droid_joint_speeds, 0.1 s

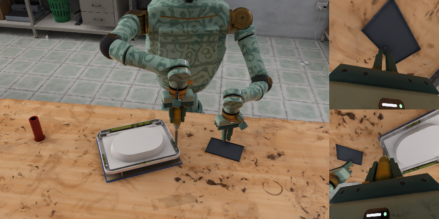R joints 105 20 -98 83 128 -102 89, 542 -84 197, 0 0 -100, 9 -100 0, 33. L joints 46 21 -45 96 94 -138 -70, 482 141 33, -1 0 -100, 19 -98 0, 11. Torso joints 284. Base. Camera 1461 -178 937, -80 4 -60, 5 100 0

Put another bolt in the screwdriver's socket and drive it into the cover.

[-0.01, 0.01, 0.00, 0.02, -0.02, 0.01, 0.01, 1.00, 0.00, 0.00, 0.00, 0.00, 0.00, 0.00, 0.00, 0.90, 0.000, 0.000, 0.000, 0.00]
